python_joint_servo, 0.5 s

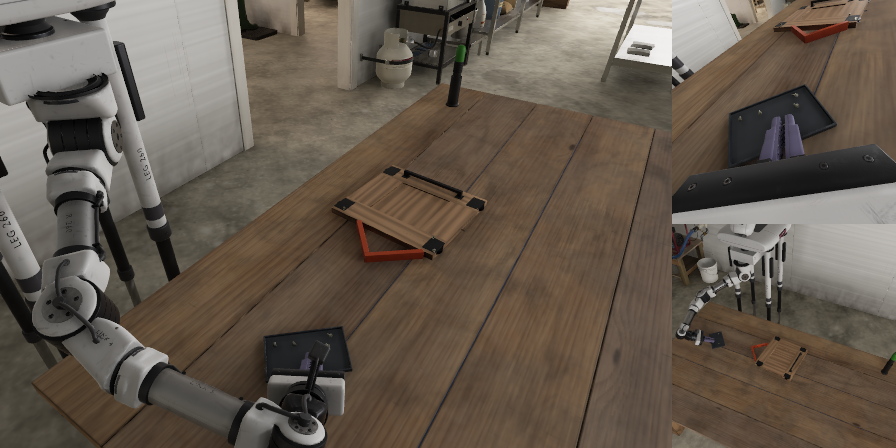R joints 46 71 -86 58 -47 103 -105, 755 0 21, -47 76 -45, 85 52 0, 5. Torso joints 569. Base. Camera 1054 -375 672, -45 66 -60, 83 56 0
arm.servo_j([0.797, 1.239, -1.505, 1.017, -0.828, 1.794, -1.824])
arm.gripper.move(0.005)
torso.move(0.569)
base.move(0.000, 0.000, 0.000)

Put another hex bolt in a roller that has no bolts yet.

arm.servo_j([1.083, 1.284, -1.508, 1.404, -0.906, 1.451, -1.464])
